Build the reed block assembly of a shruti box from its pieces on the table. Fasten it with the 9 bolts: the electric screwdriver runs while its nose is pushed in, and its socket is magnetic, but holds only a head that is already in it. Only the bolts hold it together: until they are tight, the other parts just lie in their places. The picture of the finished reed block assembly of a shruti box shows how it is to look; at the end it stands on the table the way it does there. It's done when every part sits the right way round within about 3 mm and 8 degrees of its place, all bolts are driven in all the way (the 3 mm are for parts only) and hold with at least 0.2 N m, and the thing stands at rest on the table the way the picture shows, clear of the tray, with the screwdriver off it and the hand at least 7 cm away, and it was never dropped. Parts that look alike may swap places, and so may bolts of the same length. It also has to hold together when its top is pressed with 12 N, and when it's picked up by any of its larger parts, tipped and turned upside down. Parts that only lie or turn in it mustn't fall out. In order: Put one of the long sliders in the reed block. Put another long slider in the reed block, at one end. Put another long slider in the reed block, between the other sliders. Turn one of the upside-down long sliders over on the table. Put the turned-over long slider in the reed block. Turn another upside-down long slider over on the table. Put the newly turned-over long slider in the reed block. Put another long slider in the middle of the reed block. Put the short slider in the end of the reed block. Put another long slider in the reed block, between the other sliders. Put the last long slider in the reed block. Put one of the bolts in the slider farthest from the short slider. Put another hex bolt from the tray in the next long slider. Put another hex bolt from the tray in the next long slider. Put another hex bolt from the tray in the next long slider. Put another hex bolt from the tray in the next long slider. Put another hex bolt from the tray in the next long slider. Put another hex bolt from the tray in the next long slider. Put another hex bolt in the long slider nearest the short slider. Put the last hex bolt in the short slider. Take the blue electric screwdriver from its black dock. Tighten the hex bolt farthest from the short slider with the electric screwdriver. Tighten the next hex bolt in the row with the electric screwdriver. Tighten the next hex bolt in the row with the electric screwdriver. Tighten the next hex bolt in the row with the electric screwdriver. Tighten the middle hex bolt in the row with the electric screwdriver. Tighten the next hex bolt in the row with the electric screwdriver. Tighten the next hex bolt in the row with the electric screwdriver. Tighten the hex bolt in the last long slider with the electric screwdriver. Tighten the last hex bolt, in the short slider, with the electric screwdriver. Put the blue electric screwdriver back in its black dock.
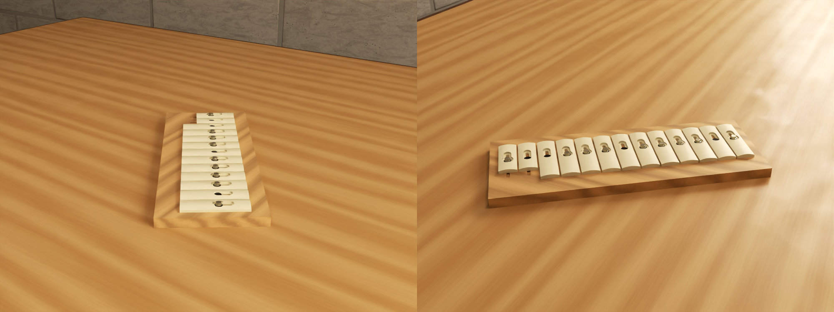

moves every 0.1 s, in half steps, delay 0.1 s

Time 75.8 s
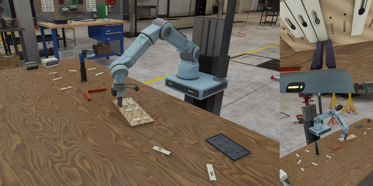C524 R475634517500600500542500409008e530538557

hold
hold
hold
hold
hold
Re486496515
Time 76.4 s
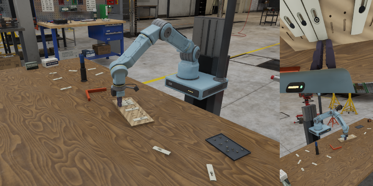C524 R475634517500600500542500409008e530539557

hold
hold
hold
hold
hold
hold
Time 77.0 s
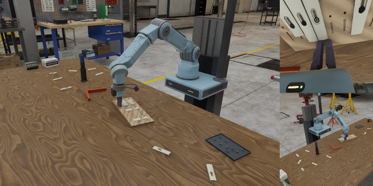C524 R475634517500600500542500409008e528538559

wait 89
R500494500
R500482500
R499470498
R497460500
R498460501
R501470502
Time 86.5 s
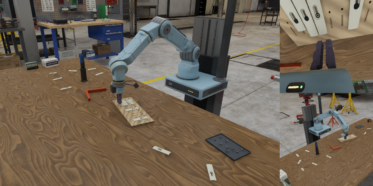C524 R475628517500600500542500409008e529535560

R502482499
hold
hold
hold
hold
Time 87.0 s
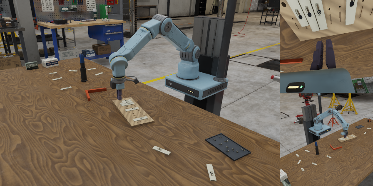C524 R475624517500600500542500409008e530533561

hold
B500501500
B500506500
B500515500
B500525500
B500535500
B499544500
